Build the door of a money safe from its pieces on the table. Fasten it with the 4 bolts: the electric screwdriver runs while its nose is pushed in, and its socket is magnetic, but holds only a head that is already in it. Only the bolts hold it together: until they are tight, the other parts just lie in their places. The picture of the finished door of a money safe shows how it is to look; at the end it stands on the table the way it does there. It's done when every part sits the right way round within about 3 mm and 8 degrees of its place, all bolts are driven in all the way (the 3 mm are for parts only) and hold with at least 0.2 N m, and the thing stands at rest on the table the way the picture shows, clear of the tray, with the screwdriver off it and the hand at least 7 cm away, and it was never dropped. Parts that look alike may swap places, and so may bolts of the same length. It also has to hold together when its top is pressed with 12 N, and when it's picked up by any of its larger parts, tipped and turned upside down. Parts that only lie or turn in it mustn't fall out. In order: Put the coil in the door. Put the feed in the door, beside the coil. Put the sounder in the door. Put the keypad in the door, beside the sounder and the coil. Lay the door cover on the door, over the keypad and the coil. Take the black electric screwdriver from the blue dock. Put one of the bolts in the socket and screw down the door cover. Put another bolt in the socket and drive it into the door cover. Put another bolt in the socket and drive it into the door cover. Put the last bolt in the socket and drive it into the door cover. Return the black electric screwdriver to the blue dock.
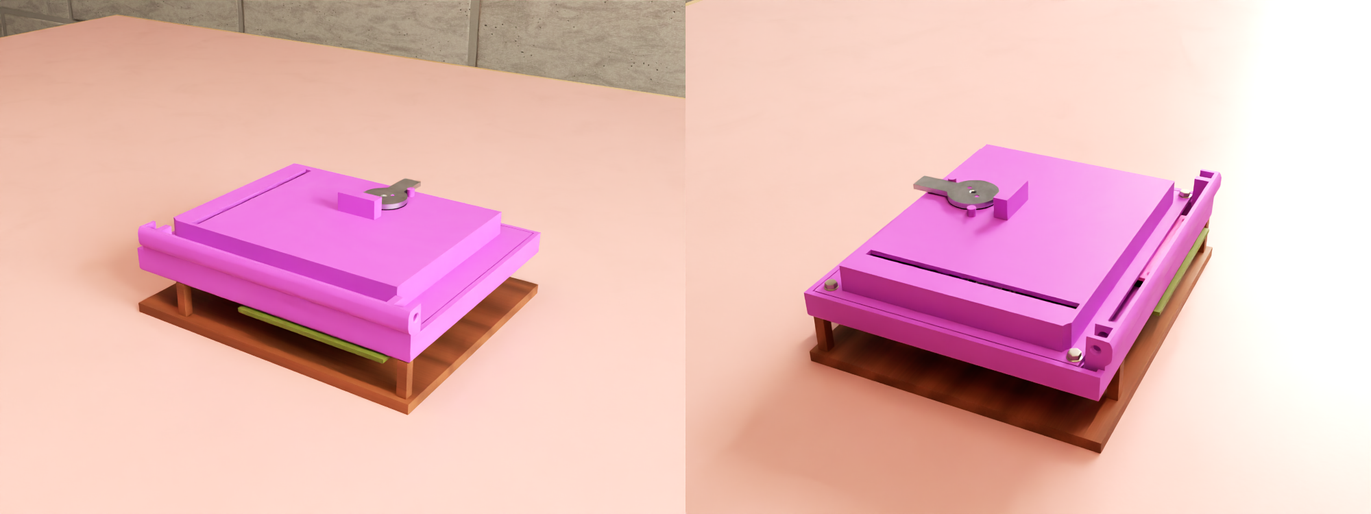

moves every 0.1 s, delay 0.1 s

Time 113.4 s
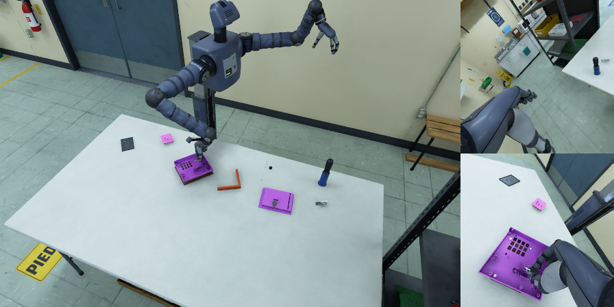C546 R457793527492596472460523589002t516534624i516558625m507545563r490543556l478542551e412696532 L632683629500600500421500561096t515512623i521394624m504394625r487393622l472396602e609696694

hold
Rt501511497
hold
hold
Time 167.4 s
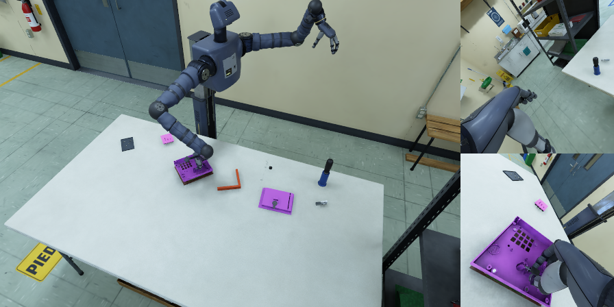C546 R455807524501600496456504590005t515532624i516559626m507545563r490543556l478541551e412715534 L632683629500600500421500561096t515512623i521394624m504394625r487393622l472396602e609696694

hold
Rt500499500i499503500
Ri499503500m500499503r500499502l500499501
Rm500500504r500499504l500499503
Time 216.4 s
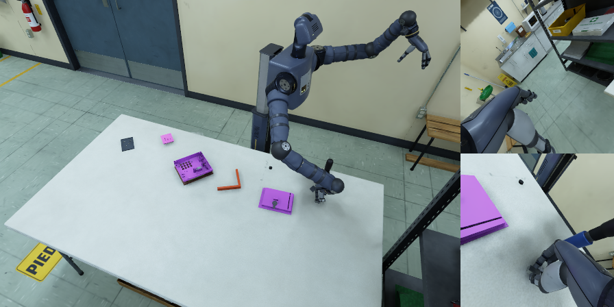C546 R618818471501599484491516598001t515535624i516557625m506545563r490543556l478542551e558732480 L736683586500600500420500560096t515512623i521394624m504394625r487393622l472396602e712696651

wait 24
Rt502512496
hold
hold
hold
hold
hold
hold
hold
hold
hold
hold
hold
hold
hold
hold
hold
R500498500
R500491501
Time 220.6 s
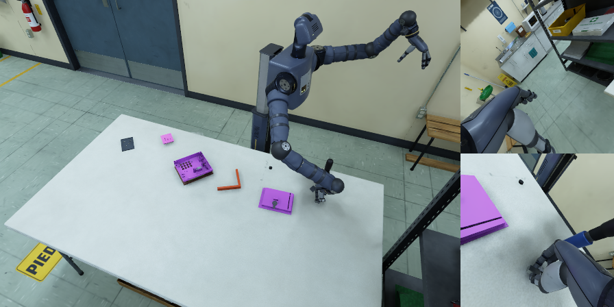C546 R618817471501599484491516598001t515535624i516557625m506545563r490543556l478542551e558732480 L736683586500600500420500560096t515512623i521394624m504394625r487393622l472396602e712696651

R500482501501500500500
R499473503503501499500
R498468506506502499500
R497467508507501499500
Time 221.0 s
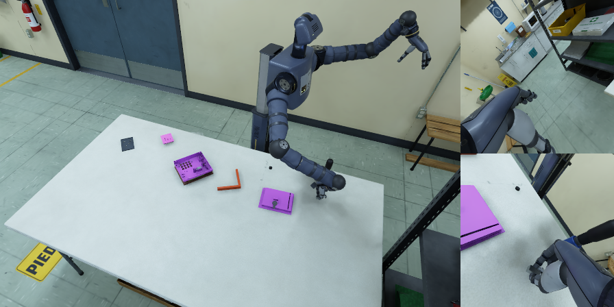C546 R618809472502599487492513599001t515535624i516557625m506545563r490543556l478542551e556729479 L736683586500600500420500560096t515512623i521394624m504394625r487393622l472396602e712696651

R498467509507501499500
R497465511508502499500
R495464513509503498500
R494467512508502498500
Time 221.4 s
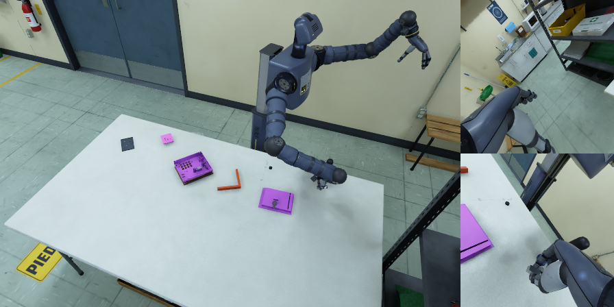C546 R616794477504600499495502600001t515535624i516557625m506545563r490543556l478542551e550724478 L736683586500600500420500560096t515512623i521394624m504394625r487393622l472396602e712696651

R494470512508502499500
R494467514509502499500
R493464517509502498500
R493467515508502498500
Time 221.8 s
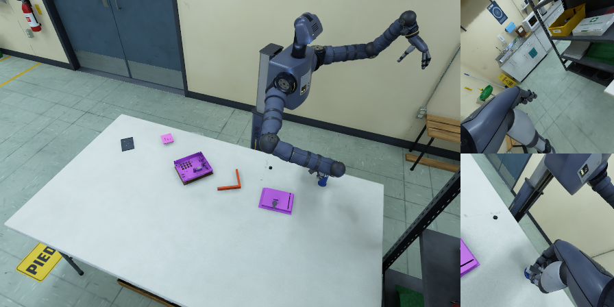C546 R614779484507599511498490599001t516535624i516557625m506545563r490543556l478542551e544719478 L736683586500600500420500560096t515512623i521394624m504394625r487393622l472396602e712696651

R493471514508502499500
R492468516509502499500
R490464519511502498500
R489462521511503497500
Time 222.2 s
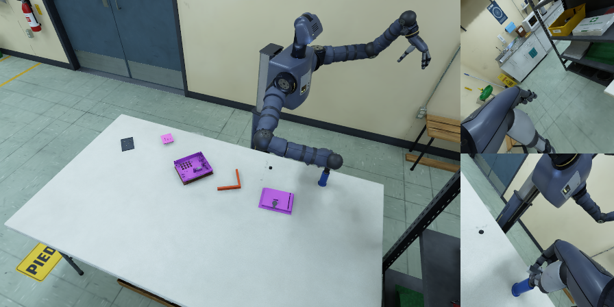C546 R611765491510597523500477597001t516535624i516557625m506545563r490543556l478542551e537715479 L736683586500600500420500560096t515512623i521394624m504394625r487393622l472396602e712696651

R489464521510503498500
R492472516508502499500
R495481511506501499500
R498491505
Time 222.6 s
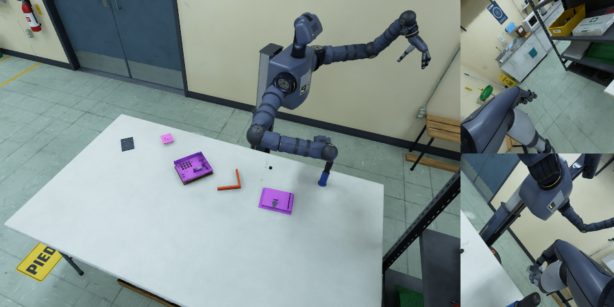C546 R607750500514593535503465594001t516535624i516557625m506545563r490543556l478542551e530711481 L735683586500600500420500560096t515512623i521394624m504394625r487393622l472396602e712696651

hold
R500500500
hold
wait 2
R501500500 L500500501 B500500505
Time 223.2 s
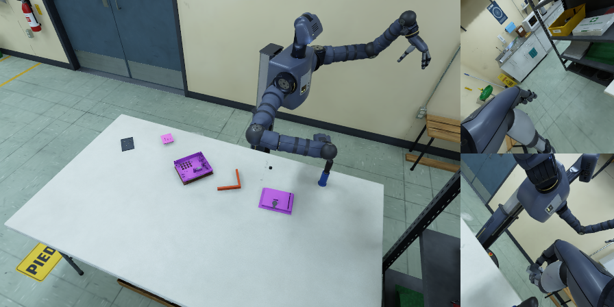C546 R607749501515592536503463593001t516535624i516557625m506545563r490543556l478542551e528710482 L736683586500600500420500560096t515512623i521394624m504394625r487393622l472396602e712696651

R506500502500498500500 L501500508500499500500 B500500518
R515500504500496500500 L503500521500496500500 B500500536
R524499508500494500500e527507492 L505500534500494500500e496499529 B500500551
R526498511500494500500 L504501538499494500500 B500500559
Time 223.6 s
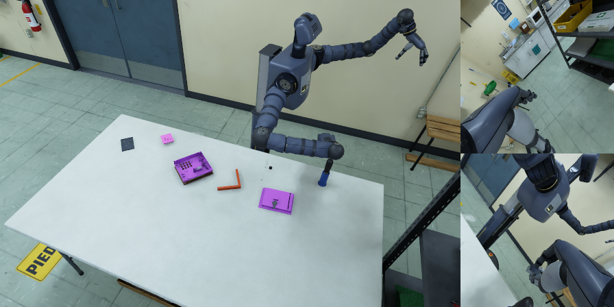C546 R615749502512592538495463593001t516535624i516557625m506545563r490543556l478542551e539712478 L737682598500600501415500553096t515512623i521394624m504394625r487393622l472396602e709697661

R519499511499495500500 L501500530499495500500e493498525 B500500559
R507500505t501511496 L498500513 B500500552
R495500497500501500500 L498498493501501500500 B500500539
R485501489501504500500 L501499476501504500500 B500500520
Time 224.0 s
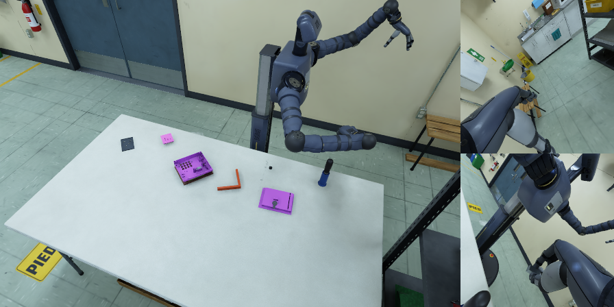C546 R643749516502592538472464589001t516535624i516557625m506545563r490543556l478542551e576713472 L736683639500600499405500530096t515512623i521394624m504394625r487393622l472396602e693696694

R479500484501506499500 L504499465501506500500e512500473 B495500505
R478500485500506499500 L504499464500506500500 B484500499
R482499491500505500500 L500498475500504500500 B469500499
R486497498 L495496491500502499500 B456500500
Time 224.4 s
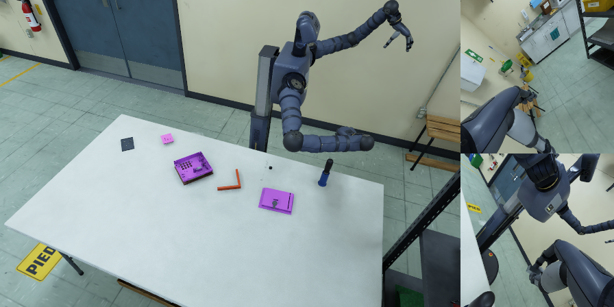C546 R636750513504592539476463590001t515535624i516557625m506545563r490543556l478542551e565711473 L736684630499600500406499535096t515512623i521394624m504394625r487393622l472396602e693696688

L493497501e502503494 B447500500
B444500500
B447500500
B455500500
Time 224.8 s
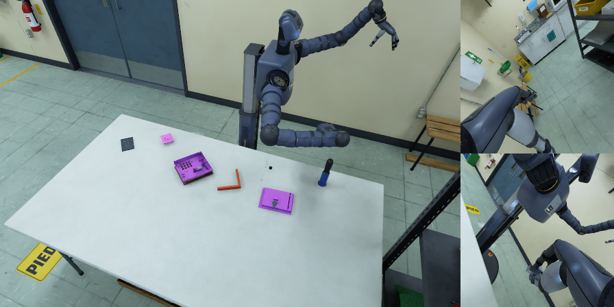C546 R611749521505592539478463590001t515535624i516557625m506545563r490543556l478542551e542710482 L714682637500600500407500537096t515512623i521394624m504394625r487393622l472396602e675696693

R503502498 B466500500
B481500500
B494500498
R502501498500501500500 L505502496500501501500 B500500493
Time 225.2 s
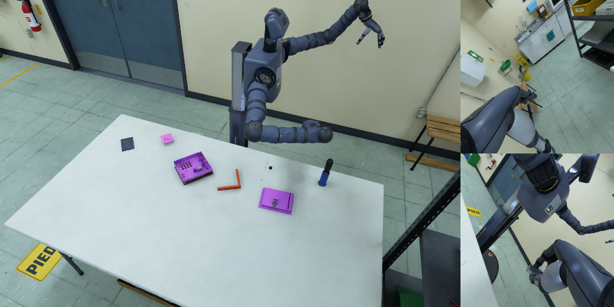C546 R597749526505592539478463590001t515535624i516557625m506545563r490543556l478542551e528710487 L699682642500600500407500537096t515512623i521394624m504394625r487393622l472396602e660696698

R498501495500502500500 L506502489500502501500 B501500485
R490500494500503500500 L501500484500503500500 B501500476
R484499494500503500500 L497498481500504499500 B500500468
R484499494500503500500 L497498481500504499500 B500500461
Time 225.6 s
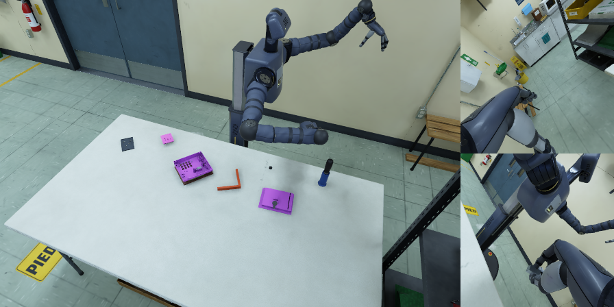C546 R592749523507592538485463592001t515535624i516557625m506545563r490543556l478542551e519709489 L702683632499600500410499543096t515512623i521394624m504394625r487393622l472396602e664696691

R487500495500504500500 L499499481500503500500 B500500454
R489501496500504500500 L500501482500503500500 B500500448
R489500496500503500500 L499501484500503500500 B500500442
R488499497500502500500 L497499486500502500500 B500500437
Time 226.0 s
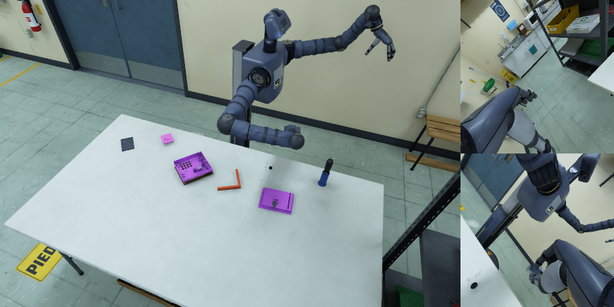C546 R571749516514592536502463593001t515535624i516557625m506545563r490543556l478542551e493705496 L699683602500600500420500559096t515512623i521394624m504394625r487393622l472396602e672695669

R488500499501502500500 L495499486500502500500 B500500432
R490500500500502500500 L495500487500503500500 B500500428
R492500500500502500500 L496500489 B500500424
R492500500500502500500 L497500492500502500500 B500500421
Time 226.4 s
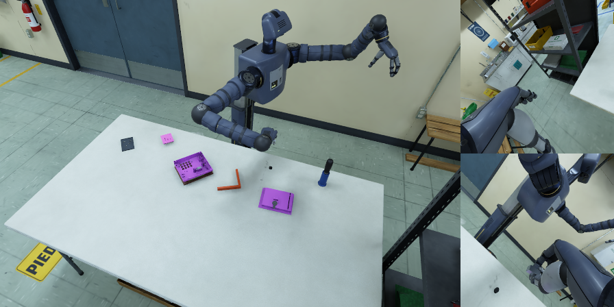C546 R540749513523592531527463589001t515535624i516557625m506545563r490543556l478542551e457702518 L686683561499600501439499579096t515512623i521394624m504394625r487393622l472396602e677694629

R493500501500502500500 L496500493 B500500419
R495499501 L495499495 B500500418
R496499501500501500500 L497499497499501499500 B500500417
L499500499 B500500417
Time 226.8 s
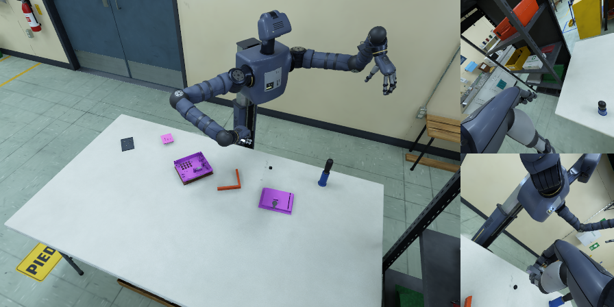C546 R509749518531592524550463578001t516535624i516557625m506545563r490543556l478542551e431700546 L664683526500600501462499592096t515512623i521394624m504394625r487393622l472396602e672693594

B500500418
L501500502 B500500421
R502500500500499500500 L502500503 B500500423
R504500499 L504500504500499500500 B500500426
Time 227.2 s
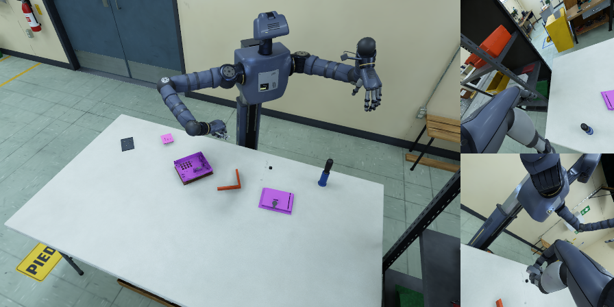C546 R486749529535592516566463565001t516535624i516557625m506545563r490543556l478542551e418700568 L639683502500600500483500599096t515512623i521394624m504394625r487393622l472396602e664694572

R505499497500499500500 L506500504500498500500 B500500430
R506499496500498500500 L508500505500498500500 B500500436
R507499495500498500500 L511500506500498500500 B500500441
R508500494500498500500 L512500506500498500500 B500500447
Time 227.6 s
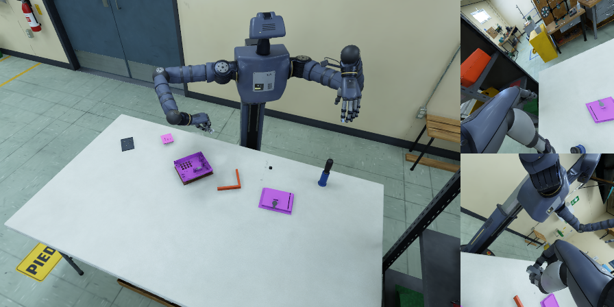C546 R468749542538592509577463552001t516535624i516557625m506545563r490543556l478542551e409702594 L612683486500600500502500600096t515512623i521394624m504394625r487393622l472396602e651694549

R508500493499498500500 L513500506500498500500 B500500453
R508500493499497500500 L514499506500497500500 B500500460
R509500492500497500500 L515499506500497501500 B500500467
R509499491500497500500t501511497 L517500506500497501500 B500500474
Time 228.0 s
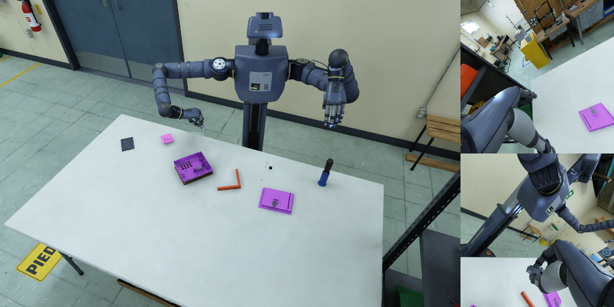C546 R459749551539592504582463543001t516535624i516557625m506545563r490543556l478542551e405704610 L597683480500600500514500599096t515512623i521394624m504394625r487393622l472396602e642695536

R509499490500497501500 L518501506501497500500 B500500482
R510500490500496501500e502505483 L519500506501496500500 B500500490
R511500489500496500500 L519500507500496500500
R510500491500497500500 L517500507500497500500
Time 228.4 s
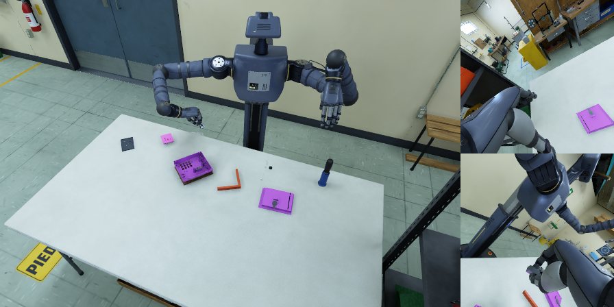C546 R459749552538592504583464542001t515535624i516556625m506545563r490543556l478542551e405708611 L595683479500600501514499599096t515512623i521394624m504394625r487393622l472396602e641695533

R507500493500498500500 L512500505500498500500
L506499502
L501500501
R500499500 L500500501
